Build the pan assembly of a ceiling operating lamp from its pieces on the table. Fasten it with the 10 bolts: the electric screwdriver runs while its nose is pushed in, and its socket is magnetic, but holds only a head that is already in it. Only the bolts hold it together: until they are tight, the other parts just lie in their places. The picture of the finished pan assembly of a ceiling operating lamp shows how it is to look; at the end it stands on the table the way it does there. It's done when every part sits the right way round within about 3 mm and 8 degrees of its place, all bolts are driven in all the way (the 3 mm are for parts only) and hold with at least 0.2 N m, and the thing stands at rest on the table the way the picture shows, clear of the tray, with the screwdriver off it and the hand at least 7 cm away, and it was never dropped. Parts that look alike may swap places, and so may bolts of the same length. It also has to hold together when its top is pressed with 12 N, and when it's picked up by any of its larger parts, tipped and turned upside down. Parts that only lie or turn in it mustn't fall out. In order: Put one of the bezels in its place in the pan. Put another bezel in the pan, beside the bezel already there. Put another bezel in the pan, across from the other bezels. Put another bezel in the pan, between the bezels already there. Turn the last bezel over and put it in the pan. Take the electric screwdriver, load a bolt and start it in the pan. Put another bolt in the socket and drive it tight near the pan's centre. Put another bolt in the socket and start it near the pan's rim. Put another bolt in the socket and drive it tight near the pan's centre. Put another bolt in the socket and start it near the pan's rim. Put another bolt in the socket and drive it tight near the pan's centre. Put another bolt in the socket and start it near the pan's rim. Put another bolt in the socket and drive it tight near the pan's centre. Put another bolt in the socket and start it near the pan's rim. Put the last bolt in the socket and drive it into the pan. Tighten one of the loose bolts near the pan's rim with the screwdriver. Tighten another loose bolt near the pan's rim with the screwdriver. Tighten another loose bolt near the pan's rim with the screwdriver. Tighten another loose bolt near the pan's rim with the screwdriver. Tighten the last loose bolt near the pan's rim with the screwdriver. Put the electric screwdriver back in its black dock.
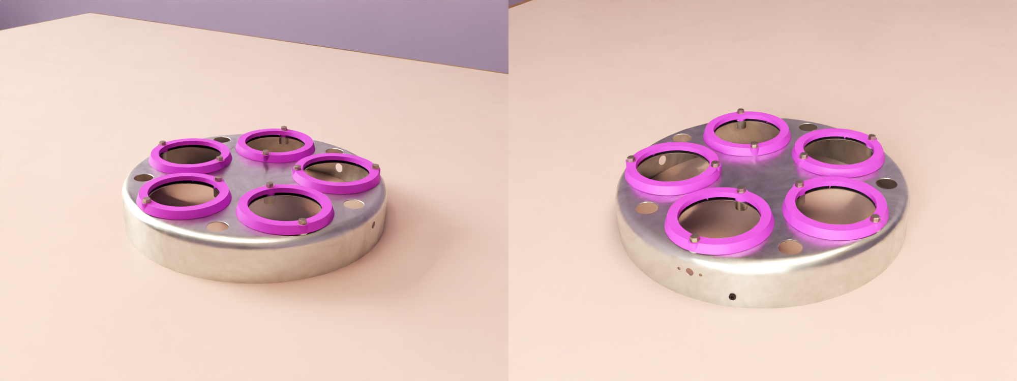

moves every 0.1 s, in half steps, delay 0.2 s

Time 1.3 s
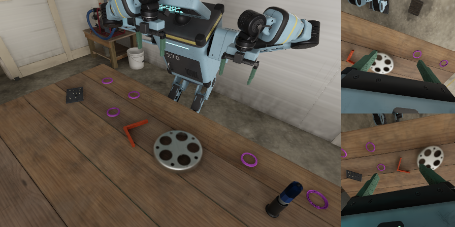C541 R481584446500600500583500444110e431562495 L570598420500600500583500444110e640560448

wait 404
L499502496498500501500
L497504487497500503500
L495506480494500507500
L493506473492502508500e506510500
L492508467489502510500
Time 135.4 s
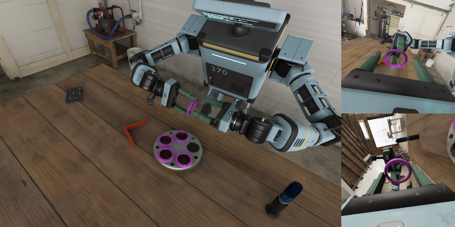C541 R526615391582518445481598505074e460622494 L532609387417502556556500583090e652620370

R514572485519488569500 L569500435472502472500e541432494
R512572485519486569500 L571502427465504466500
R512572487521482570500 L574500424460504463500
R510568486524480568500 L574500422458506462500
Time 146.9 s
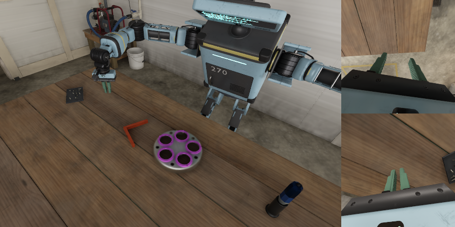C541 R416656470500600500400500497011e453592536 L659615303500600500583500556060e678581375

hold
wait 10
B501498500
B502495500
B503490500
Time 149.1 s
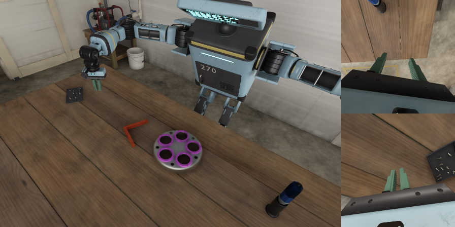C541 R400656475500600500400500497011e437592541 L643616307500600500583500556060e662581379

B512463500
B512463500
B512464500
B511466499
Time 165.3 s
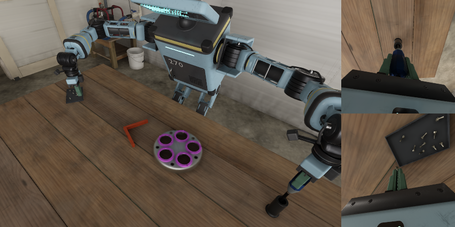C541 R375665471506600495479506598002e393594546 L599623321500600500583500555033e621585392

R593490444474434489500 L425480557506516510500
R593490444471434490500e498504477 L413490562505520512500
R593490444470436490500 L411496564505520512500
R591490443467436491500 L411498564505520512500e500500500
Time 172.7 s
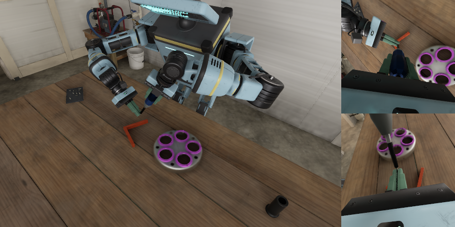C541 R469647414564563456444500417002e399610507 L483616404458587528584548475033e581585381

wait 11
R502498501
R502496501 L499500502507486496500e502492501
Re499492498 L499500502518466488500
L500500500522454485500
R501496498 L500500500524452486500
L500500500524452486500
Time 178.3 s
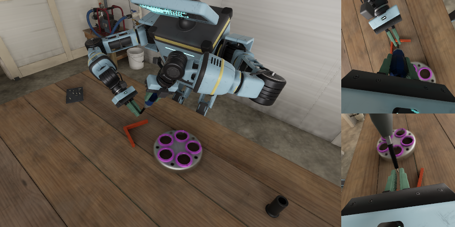C541 R469647414565563456444500417009e398609506 L483617404458587528589532534033e582583382

R487490509 L507494496497500495500
R477486517503500505500 L513496491492502490500
R464484526507500512500 L517504490486504482500
R447484536512500518500 L524514486478506474500e476468506
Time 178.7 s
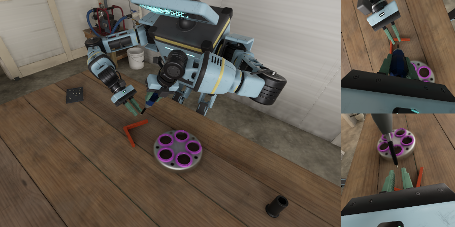C541 R467646415564563456444500417019e398608508 L484616403461588526589530533033e582582382

R433486544516498525500 L529522483474508466500
R420488554522498533500e489446526 L527530482474510464500
R412488560527500540500 L523534483478508467500
R409492565530500545500 L520536487482506475500
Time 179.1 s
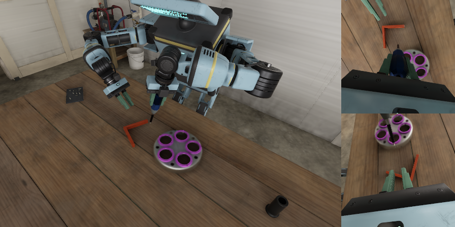C541 R454642424554576464444499417019e395602514 L490620400482597513596515525033e577576383

R409494565532500545500 L514532493486504482500
R407492563530500543500 L507524498
R413492558529500541500e501462511 L502516501499502498500
R427494549524500535500 L500510500
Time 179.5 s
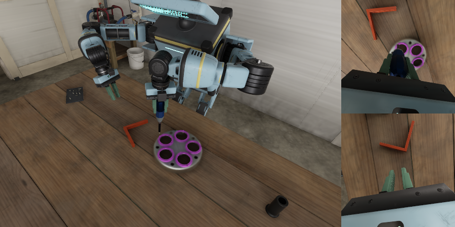C541 R435640437526595482444499417019e393591519 L493628398499600501598501520033e570574384

R445494537518500527500 L500504500
R464500528514500518500 L502508501501500498500
R478494515508500510500
R490498506505500505500
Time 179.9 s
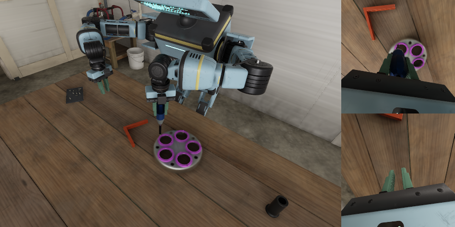C541 R421639447504600497444500417019e393585521 L494630398500600501598500519033e569574384

R498500501
hold
hold
hold
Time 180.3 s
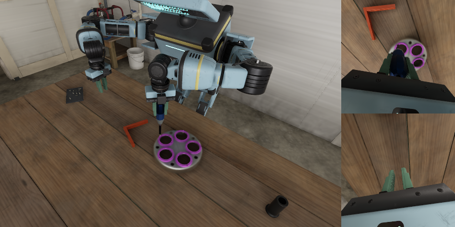C541 R419639448500600500444500417019e394584521 L493630397500600501598500519033e569574384

hold
hold
hold
hold
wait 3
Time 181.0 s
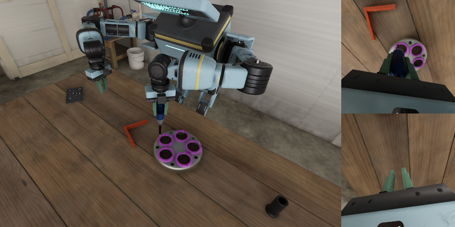C541 R419639448500600500444500417019e394584521 L493630398500600500598500519033e569574384

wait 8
L500498500
L501502498
L501504498
L501504498
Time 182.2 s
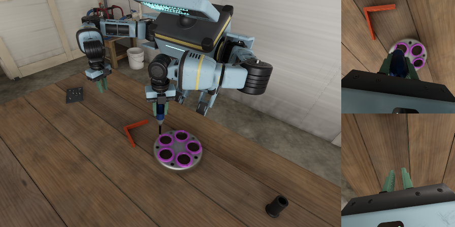C541 R419639448500600500444500417019e394584521 L493630397500600500598500519033e569574384

L500502500
L500504500
L500504500
L500506500
hold
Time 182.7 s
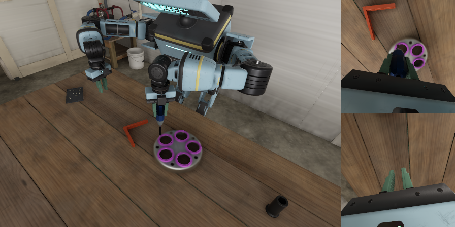C541 R419639448500600500444500417019e394584521 L493631397500600500598500519033e569575383

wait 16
L500502500
L500498500
L500498500
L499498502
L499500502
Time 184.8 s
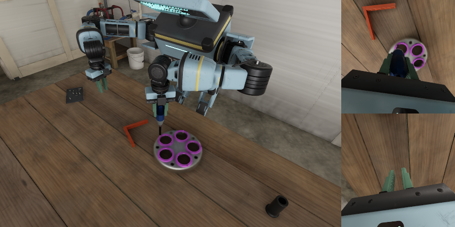C541 R419639448500600500444500417019e394584521 L493631397500600501598500519033e569575383

L499504502
hold
hold
L500504500
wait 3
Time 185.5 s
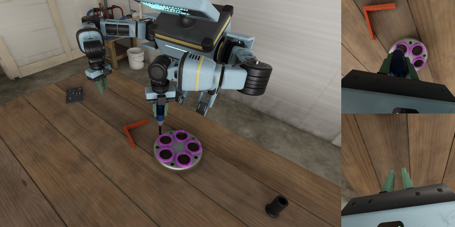C541 R419639448500600500444500417019e394584521 L493631397500600500598500519033e569575383

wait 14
L500502500
L500498500
hold
L500498500
L500500500
L500502500
L500502500
L500500500
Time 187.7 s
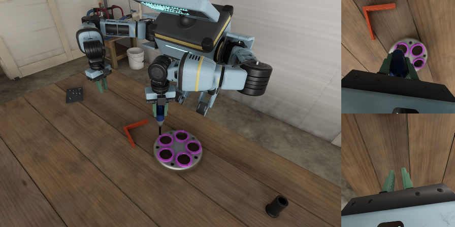C541 R419639448500600500444500417019e394584521 L493632397500600500598500519033e569575383

hold
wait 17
L500502500
L500506500
L500508500
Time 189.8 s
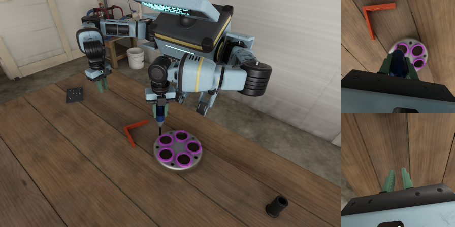C541 R419639448500600500444500417019e394584521 L493632397500600500598500519033e569575383

L500506500
L500508500
hold
hold
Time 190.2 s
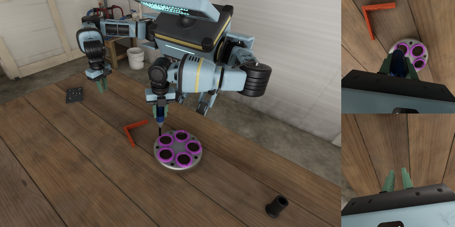C541 R419639448500600500444500417019e394584521 L493633397500600500598500519033e569576383

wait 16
L500504500
L500500500
L500496500
hold
L499500502
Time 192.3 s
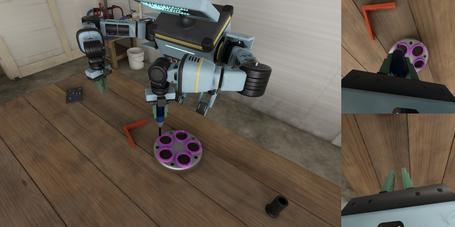C541 R419639448500600500444500417019e394584521 L493633397500600500598500519033e569576383

L499504502
L499506502
hold
hold
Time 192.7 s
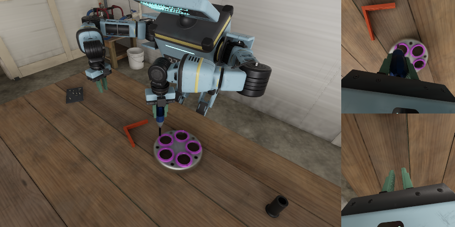C541 R419639448500600500444500417019e394584521 L493633397500600500598500519033e569576383

hold
L500504500
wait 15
L500500500
L500498500
L500498500
hold
L500502500
L498506499
hold
hold
L500504500
